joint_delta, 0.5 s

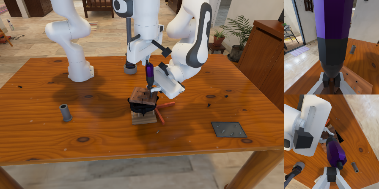R joints 22 11 23 104 -4 66 -5, 495 64 340, 0 0 -100, 79 -62 0, 0. L joints -15 8 33 149 129 62 20, 506 93 211, 45 -88 -15, -88 -47 6, 11. Camera 1118 3 669, -78 6 -63, 7 100 1

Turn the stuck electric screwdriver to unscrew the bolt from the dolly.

R502498501502500499503500 L503508502496507503496523
